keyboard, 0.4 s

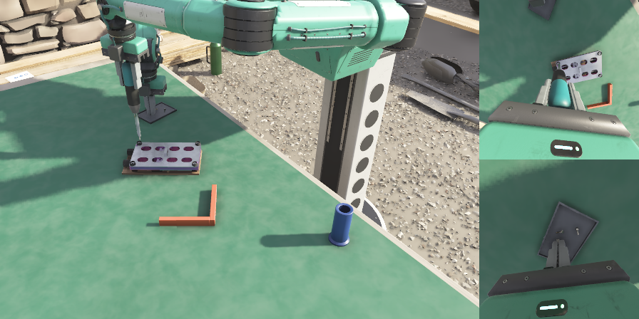R -290 752 1286, 0 100 0, 99 0 -11, 1. L -285 538 1070, 1 100 1, 91 -1 -42, 34. Base. Camera 1527, 0 59 80, 100 0 0

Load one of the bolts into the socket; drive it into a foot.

R> x1 L> x10
